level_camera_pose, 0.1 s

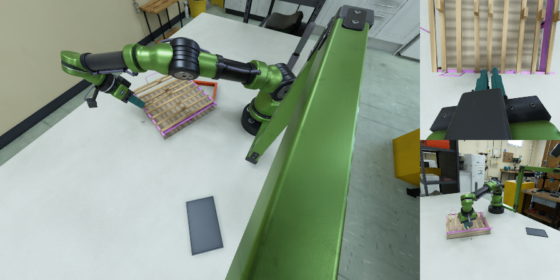R -294 442 413, 34 92 20, 76 -14 -64, 11. Camera 528, 0 88 47, 100 0 0
R426611353534592520576486436011

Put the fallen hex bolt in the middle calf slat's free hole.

R425614347534591522562496421011
